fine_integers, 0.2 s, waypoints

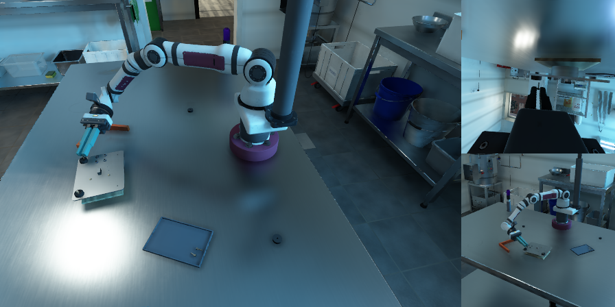R 542 5 70, 27 93 -25, -96 28 0, 6. Camera 218 646 588, -15 -72 -68, -98 20 0
54246,485,7017,-11542,15302,8911,618

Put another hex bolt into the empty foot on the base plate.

54747,255,6898,-11480,15300,8805,0
